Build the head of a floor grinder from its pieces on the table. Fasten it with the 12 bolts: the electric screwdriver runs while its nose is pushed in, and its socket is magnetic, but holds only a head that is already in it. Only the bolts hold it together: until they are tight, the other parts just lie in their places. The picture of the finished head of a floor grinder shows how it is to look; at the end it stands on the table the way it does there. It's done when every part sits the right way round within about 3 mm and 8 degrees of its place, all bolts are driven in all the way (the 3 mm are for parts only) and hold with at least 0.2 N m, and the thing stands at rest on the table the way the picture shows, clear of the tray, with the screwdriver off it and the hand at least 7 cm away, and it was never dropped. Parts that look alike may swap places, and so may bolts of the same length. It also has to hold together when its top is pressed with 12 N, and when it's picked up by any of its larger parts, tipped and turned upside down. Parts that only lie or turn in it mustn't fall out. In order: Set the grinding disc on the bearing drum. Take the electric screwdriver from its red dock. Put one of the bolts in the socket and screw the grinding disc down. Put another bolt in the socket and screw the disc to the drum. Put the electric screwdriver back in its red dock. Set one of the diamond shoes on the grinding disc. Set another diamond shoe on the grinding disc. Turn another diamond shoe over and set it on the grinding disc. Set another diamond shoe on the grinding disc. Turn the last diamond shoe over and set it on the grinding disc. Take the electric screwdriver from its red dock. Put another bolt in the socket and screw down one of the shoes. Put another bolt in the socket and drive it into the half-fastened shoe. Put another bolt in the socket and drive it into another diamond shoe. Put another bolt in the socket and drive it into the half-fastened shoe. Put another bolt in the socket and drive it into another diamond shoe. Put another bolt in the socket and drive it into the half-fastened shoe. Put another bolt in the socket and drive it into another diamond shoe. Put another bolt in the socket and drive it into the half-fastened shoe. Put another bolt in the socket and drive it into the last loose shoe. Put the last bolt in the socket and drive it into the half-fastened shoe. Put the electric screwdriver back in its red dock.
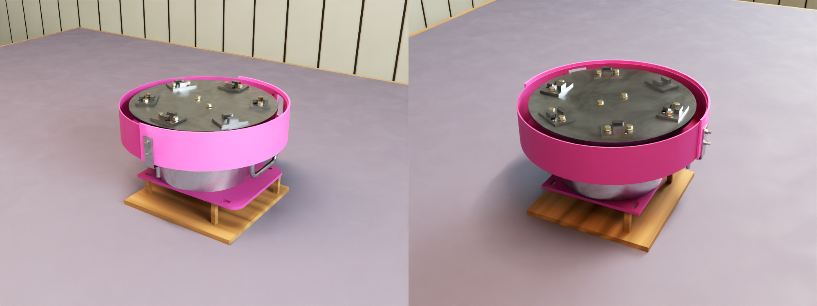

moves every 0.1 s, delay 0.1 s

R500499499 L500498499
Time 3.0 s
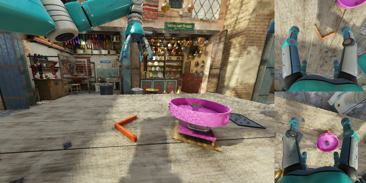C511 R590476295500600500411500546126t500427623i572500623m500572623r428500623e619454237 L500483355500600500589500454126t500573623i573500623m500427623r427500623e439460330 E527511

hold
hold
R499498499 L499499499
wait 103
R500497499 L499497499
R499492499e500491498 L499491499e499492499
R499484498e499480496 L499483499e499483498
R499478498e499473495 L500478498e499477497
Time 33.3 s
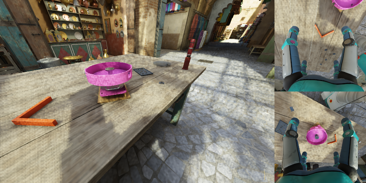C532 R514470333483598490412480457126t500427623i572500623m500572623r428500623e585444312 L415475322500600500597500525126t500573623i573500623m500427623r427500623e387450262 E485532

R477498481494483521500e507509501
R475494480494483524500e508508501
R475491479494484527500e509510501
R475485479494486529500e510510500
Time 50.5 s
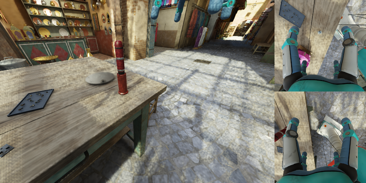C535 R529491312500600500499500400126t500427623i572500623m500572623r428500623e601442306 L425491283500600501597500525126t500573623i573500623m500427623r427500623e369447238 E485535

R499499500500499500500 E495601
E496588
L501498499 E497558
R501499498
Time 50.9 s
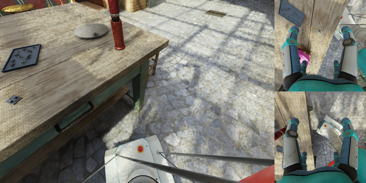C558 R527484317500600500502500400126t500427623i572500623m500572623r428500623e599435313 L424484286500600501596500527126t500573623i573500623m500427623r427500623e369439240 E484558

R502499499500501500500 L501499500
L501499501
hold
hold
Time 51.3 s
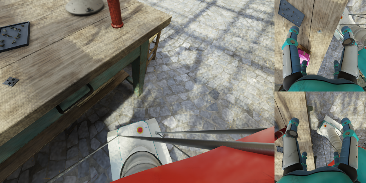C564 R527482319500600500502500400126t500427623i572500623m500572623r428500623e599433316 L424482288500600501596500528126t500573623i573500623m500427623r427500623e369438241 E484564

hold
hold
hold
hold
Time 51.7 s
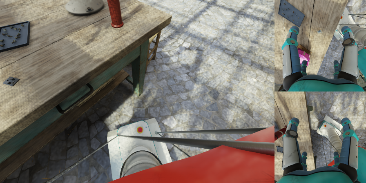C564 R527482319500600500502500400126t500427623i572500623m500572623r428500623e599433316 L424482288500600501596500528126t500573623i573500623m500427623r427500623e369438241 E484564

hold
hold
hold
hold
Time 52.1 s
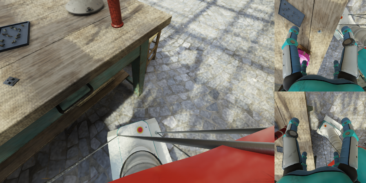C564 R527482319500600500502500400126t500427623i572500623m500572623r428500623e599433316 L424482288500600501596500528126t500573623i573500623m500427623r427500623e369438241 E484564

hold
hold
hold
hold
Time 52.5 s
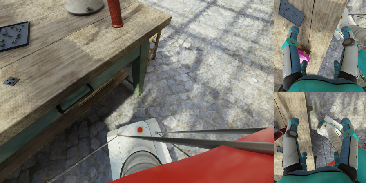C564 R527482319500600500502500400126t500427623i572500623m500572623r428500623e599433316 L424482288500600501596500528126t500573623i573500623m500427623r427500623e369438241 E484564

hold
hold
hold
hold
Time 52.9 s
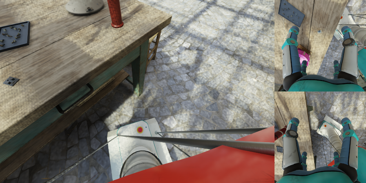C564 R527482319500600500502500400126t500427623i572500623m500572623r428500623e599433316 L424482288500600501596500528126t500573623i573500623m500427623r427500623e369438241 E484564

hold
hold
hold
hold
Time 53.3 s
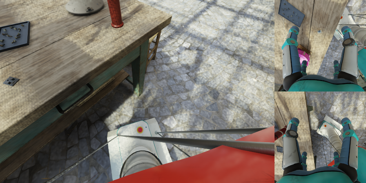C564 R527482319500600500502500400126t500427623i572500623m500572623r428500623e599433316 L424482288500600501596500528126t500573623i573500623m500427623r427500623e369438241 E484564

hold
hold
hold
hold
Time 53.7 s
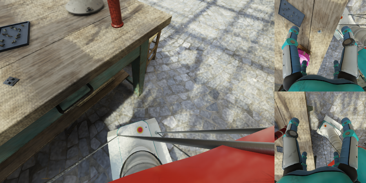C564 R527482319500600500502500400126t500427623i572500623m500572623r428500623e599433316 L424482288500600501596500528126t500573623i573500623m500427623r427500623e369438241 E484564

hold
hold
hold
hold
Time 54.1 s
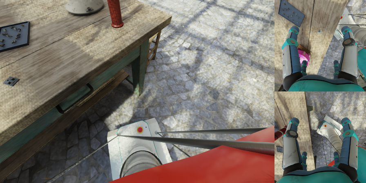C564 R527482319500600500502500400126t500427623i572500623m500572623r428500623e599433316 L424482288500600501596500528126t500573623i573500623m500427623r427500623e369438241 E484564

hold
hold
hold
hold
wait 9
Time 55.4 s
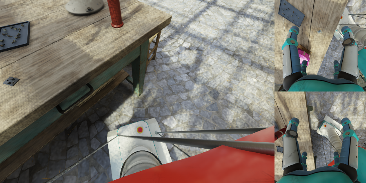C564 R527482319500600500502500400126t500427623i572500623m500572623r428500623e599433316 L424482288500600501596500528126t500573623i573500623m500427623r427500623e369438241 E484564

hold
hold
hold
hold
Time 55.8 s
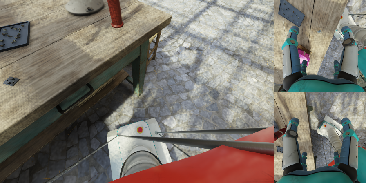C564 R527482319500600500502500400126t500427623i572500623m500572623r428500623e599433316 L424482288500600501596500528126t500573623i573500623m500427623r427500623e369438241 E484564

hold
hold
hold
hold
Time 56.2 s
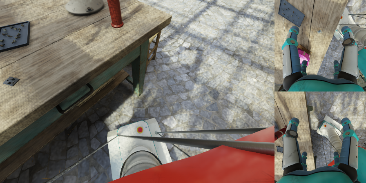C564 R527482319500600500502500400126t500427623i572500623m500572623r428500623e599433316 L424482288500600501596500528126t500573623i573500623m500427623r427500623e369438241 E484564

hold
hold
hold
hold
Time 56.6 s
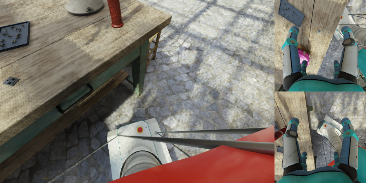C564 R527482319500600500502500400126t500427623i572500623m500572623r428500623e599433316 L424482288500600501596500528126t500573623i573500623m500427623r427500623e369438241 E484564

hold
hold
hold
hold
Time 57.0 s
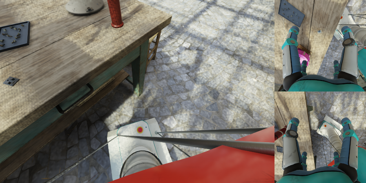C564 R527482319500600500502500400126t500427623i572500623m500572623r428500623e599433316 L424482288500600501596500528126t500573623i573500623m500427623r427500623e369438241 E484564

hold
hold
hold
hold
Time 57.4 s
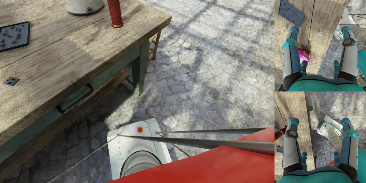C564 R527482319500600500502500400126t500427623i572500623m500572623r428500623e599433316 L424482288500600501596500528126t500573623i573500623m500427623r427500623e369438241 E484564

hold
hold
hold
hold
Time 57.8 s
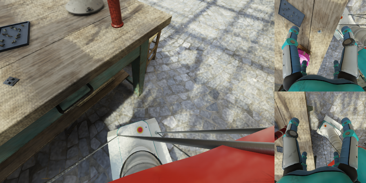C564 R527482319500600500502500400126t500427623i572500623m500572623r428500623e599433316 L424482288500600501596500528126t500573623i573500623m500427623r427500623e369438241 E484564

hold
hold
hold
hold
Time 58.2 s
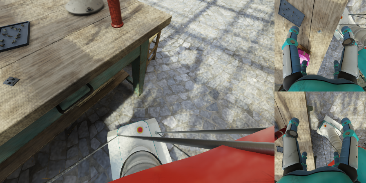C564 R527482319500600500502500400126t500427623i572500623m500572623r428500623e599433316 L424482288500600501596500528126t500573623i573500623m500427623r427500623e369438241 E484564

hold
hold
hold
hold
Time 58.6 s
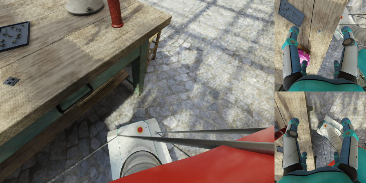C564 R527482319500600500502500400126t500427623i572500623m500572623r428500623e599433316 L424482288500600501596500528126t500573623i573500623m500427623r427500623e369438241 E484564

hold
hold
hold
hold
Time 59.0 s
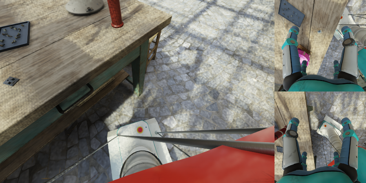C564 R527482319500600500502500400126t500427623i572500623m500572623r428500623e599433316 L424482288500600501596500528126t500573623i573500623m500427623r427500623e369438241 E484564

hold
hold
hold
hold
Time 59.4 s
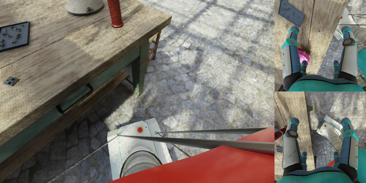C564 R527482319500600500502500400126t500427623i572500623m500572623r428500623e599433316 L424482288500600501596500528126t500573623i573500623m500427623r427500623e369438241 E484564

hold
hold
hold
hold
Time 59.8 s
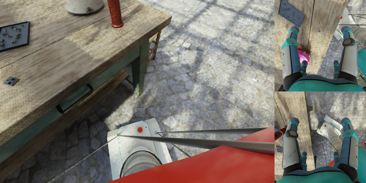C564 R527482319500600500502500400126t500427623i572500623m500572623r428500623e599433316 L424482288500600501596500528126t500573623i573500623m500427623r427500623e369438241 E484564

hold
hold
E501498
E511482
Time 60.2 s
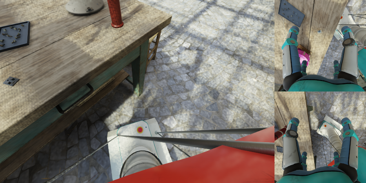C564 R527482319500600500502500400126t500427623i572500623m500572623r428500623e599433316 L424482288500600501596500528126t500573623i573500623m500427623r427500623e369438241 E484564

E529452
E549419
E564395
E569387
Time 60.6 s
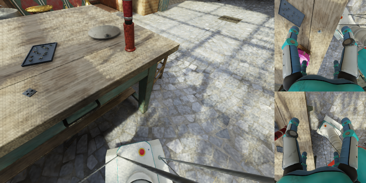C551 R538486311500600500488500401126t500427623i572500623m500572623r428500623e609437298 L432486295500600501599500514126t500573623i573500623m500427623r427500623e371442256 E492551

E562398
E545427
hold
hold
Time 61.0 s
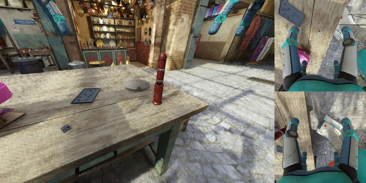C527 R557494296500600500464500407126t500427623i572500623m500572623r428500623e623446265 L450494306500600501599500489126t500573623i573500623m500427623r427500623e381450284 E506527

hold
hold
hold
hold
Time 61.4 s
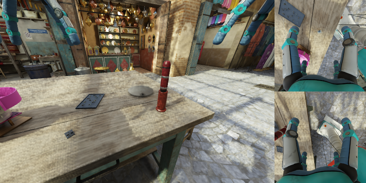C525 R558495295500600500462500408126t500427623i572500623m500572623r428500623e623446262 L452495307500600501599500487126t500573623i573500623m500427623r427500623e383451287 E507525

hold
hold
hold
hold
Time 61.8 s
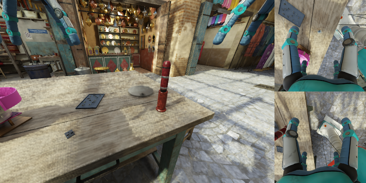C525 R558495295500600500462500408126t500427623i572500623m500572623r428500623e623446262 L452495307500600501599500487126t500573623i573500623m500427623r427500623e383451287 E507525

hold
hold
hold
hold
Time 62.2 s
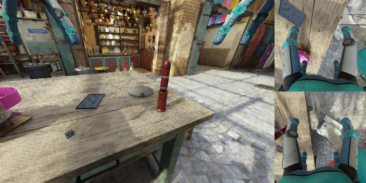C525 R558495295500600500462500408126t500427623i572500623m500572623r428500623e623446262 L452495307500600501599500487126t500573623i573500623m500427623r427500623e383451287 E507525

hold
hold
hold
hold
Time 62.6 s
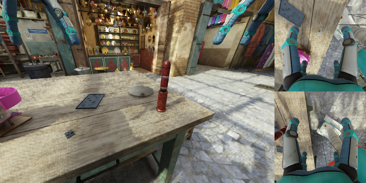C525 R558495295500600500462500408126t500427623i572500623m500572623r428500623e623446262 L452495307500600501599500487126t500573623i573500623m500427623r427500623e383451287 E507525

hold
hold
hold
hold
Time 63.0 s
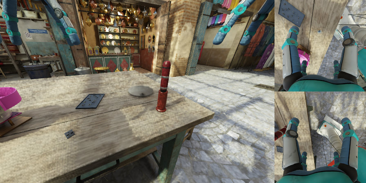C525 R558495295500600500462500408126t500427623i572500623m500572623r428500623e623446262 L452495307500600501599500487126t500573623i573500623m500427623r427500623e383451287 E507525

hold
hold
hold
hold
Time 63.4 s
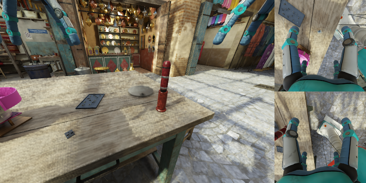C525 R558495295500600500462500408126t500427623i572500623m500572623r428500623e623446262 L452495307500600501599500487126t500573623i573500623m500427623r427500623e383451287 E507525

hold
hold
hold
hold
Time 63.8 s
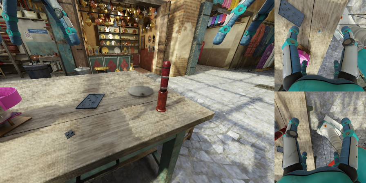C525 R558495295500600500462500408126t500427623i572500623m500572623r428500623e623446262 L452495307500600501599500487126t500573623i573500623m500427623r427500623e383451287 E507525

hold
hold
hold
hold
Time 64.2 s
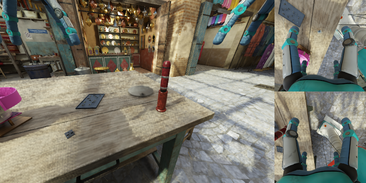C525 R558495295500600500462500408126t500427623i572500623m500572623r428500623e623446262 L452495307500600501599500487126t500573623i573500623m500427623r427500623e383451287 E507525

hold
hold
hold
hold
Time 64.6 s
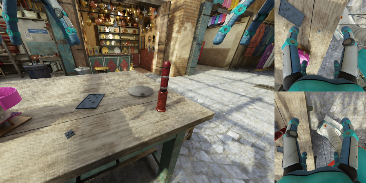C525 R558495295500600500462500408126t500427623i572500623m500572623r428500623e623446262 L452495307500600501599500487126t500573623i573500623m500427623r427500623e383451287 E507525

hold
hold
hold
hold
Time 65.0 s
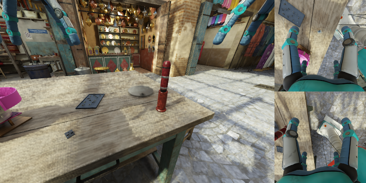C525 R558495295500600500462500408126t500427623i572500623m500572623r428500623e623446262 L452495307500600501599500487126t500573623i573500623m500427623r427500623e383451287 E507525

hold
hold
B506500500
B518500500
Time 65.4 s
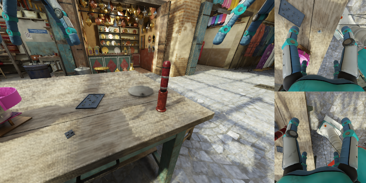C525 R558495295500600500462500408126t500427623i572500623m500572623r428500623e623446262 L452495307500600501599500487126t500573623i573500623m500427623r427500623e383451286 E507525

B532500500
B544500500
B552500500
B556500501
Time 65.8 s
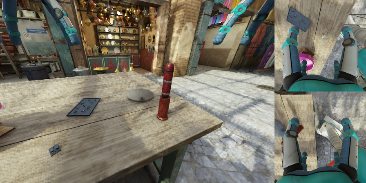C525 R558495295500600500462500408126t500427623i572500623m500572623r428500623e623446260 L452495307500600501599500487126t500573623i573500623m500427623r427500623e382451284 E507525

B557500501
B552500501
B543500500
B532500500
